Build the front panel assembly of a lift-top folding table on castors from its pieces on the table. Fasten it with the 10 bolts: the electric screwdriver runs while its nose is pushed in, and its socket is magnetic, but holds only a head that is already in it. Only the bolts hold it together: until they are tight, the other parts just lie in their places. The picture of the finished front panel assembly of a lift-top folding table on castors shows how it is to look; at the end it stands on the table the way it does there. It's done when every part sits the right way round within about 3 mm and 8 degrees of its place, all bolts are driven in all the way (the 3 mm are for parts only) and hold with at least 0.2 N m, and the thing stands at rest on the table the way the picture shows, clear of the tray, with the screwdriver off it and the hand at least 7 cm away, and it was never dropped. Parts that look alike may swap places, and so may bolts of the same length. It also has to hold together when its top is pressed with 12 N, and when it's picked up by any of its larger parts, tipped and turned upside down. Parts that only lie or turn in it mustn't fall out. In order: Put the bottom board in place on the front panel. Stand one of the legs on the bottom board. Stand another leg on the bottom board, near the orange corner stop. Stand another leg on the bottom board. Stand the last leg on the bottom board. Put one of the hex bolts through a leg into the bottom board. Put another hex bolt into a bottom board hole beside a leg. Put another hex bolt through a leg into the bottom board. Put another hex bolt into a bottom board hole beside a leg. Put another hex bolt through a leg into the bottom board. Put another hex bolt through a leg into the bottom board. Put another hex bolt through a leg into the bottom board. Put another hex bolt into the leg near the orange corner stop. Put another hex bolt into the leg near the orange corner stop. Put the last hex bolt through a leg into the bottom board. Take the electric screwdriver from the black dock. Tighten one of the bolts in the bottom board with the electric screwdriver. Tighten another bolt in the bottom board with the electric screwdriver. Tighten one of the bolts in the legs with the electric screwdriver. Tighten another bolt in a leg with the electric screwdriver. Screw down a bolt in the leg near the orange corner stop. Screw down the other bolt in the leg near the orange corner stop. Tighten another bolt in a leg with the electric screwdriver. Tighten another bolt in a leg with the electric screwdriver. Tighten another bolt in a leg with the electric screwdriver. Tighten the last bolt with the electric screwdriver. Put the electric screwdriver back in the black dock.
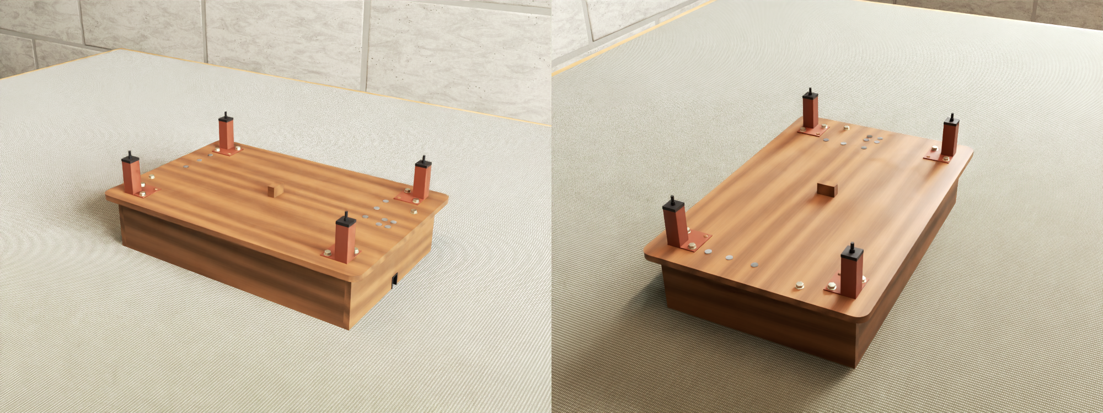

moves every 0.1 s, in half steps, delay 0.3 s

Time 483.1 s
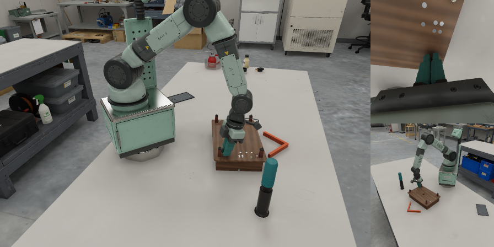C531 R539654447481598500527505404006e515523459

R500506500
R502504500
hold
hold
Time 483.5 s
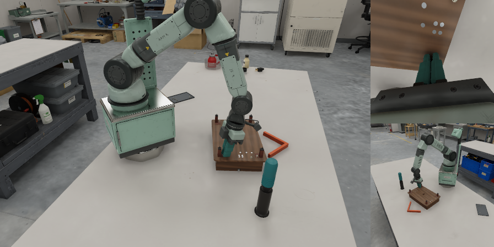C531 R539655447481598500527505404006e515524459

R500502500
hold
hold
hold
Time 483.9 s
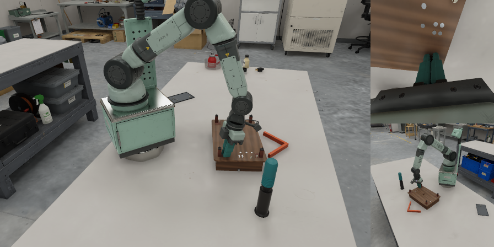C531 R539655447481598500527505404006e516524459

hold
hold
hold
hold
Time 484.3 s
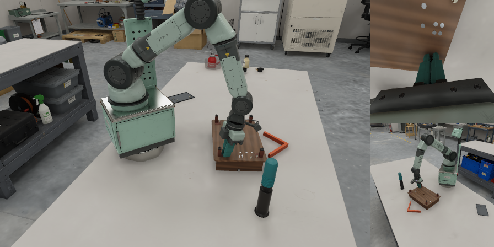C531 R539655447481598500527505404006e516524459

hold
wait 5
R500502502
hold
hold
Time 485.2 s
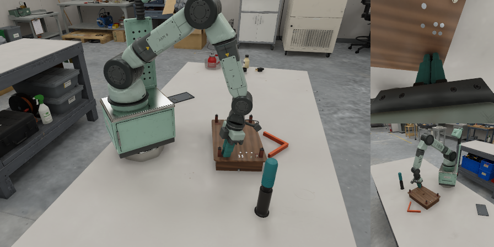C531 R539655447481598500527505404006e516524459

R498502500
hold
R500502498
hold
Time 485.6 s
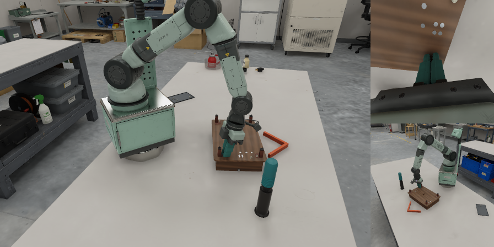C531 R539655448481598499527505404006e516524459

R502502500
hold
R500502502
hold
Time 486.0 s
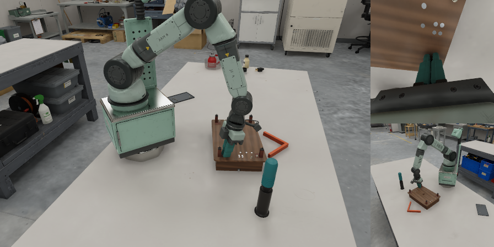C531 R539655447481598500527505404006e515524459

hold
hold
hold
hold
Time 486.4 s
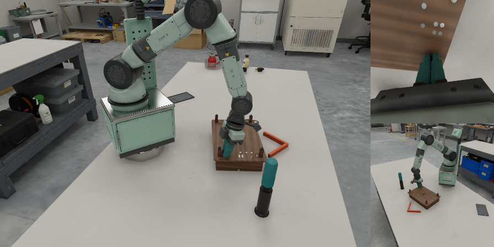C531 R539655447481598499527505404006e516524459

hold
Re512504540
hold
hold
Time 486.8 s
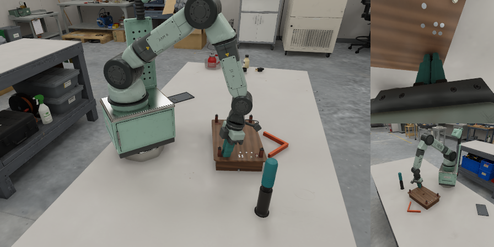C531 R539655447481598499527505404006e516524459

R500500500
R500500500500500500514
R500500500500500500507
hold
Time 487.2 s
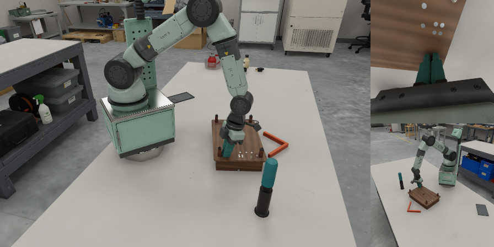C531 R539655448481598500527505404006e517524465

hold
hold
R500488500
R502474500
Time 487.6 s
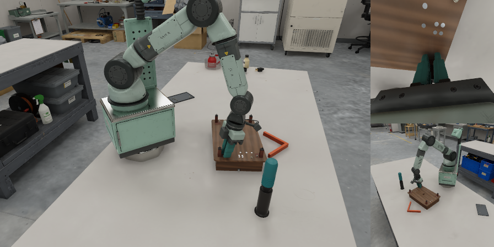C531 R539655448481598499527505404013e517524465

R506468503
R508468503
R506478501
hold
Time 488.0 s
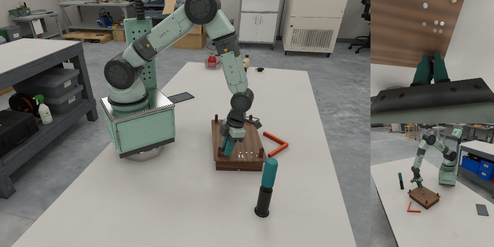C531 R539651448482598499527505404013e515521466

hold
hold
hold
hold
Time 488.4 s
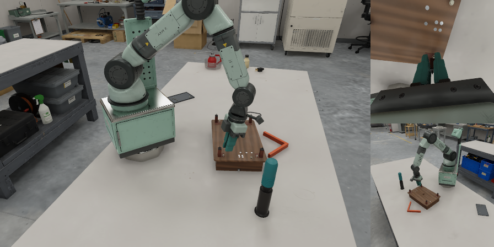C531 R540648448482598499527505404013e514520466

hold
hold
hold
hold
